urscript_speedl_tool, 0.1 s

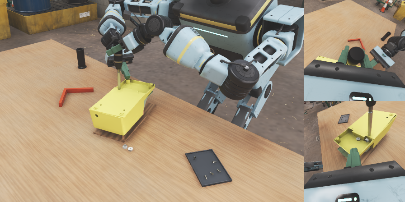R -102 529 1109, 37 49 -79, -90 -2 -44, 0. L -142 388 1025, -80 52 29, 34 0 94, 33. Base. Camera 656, 0 51 86, 100 0 0

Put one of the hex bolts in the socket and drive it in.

speedl(in_tool([0.000, 0.000, 0.000, 0.00, 0.00, 0.00]), a=5) # right
rq_move(255) # right
speedl(in_tool([-0.007, -0.001, 0.004, 0.00, 0.00, 0.00]), a=5) # left
rq_move(253) # left
set_base([0.000, 0.000, 0.00])
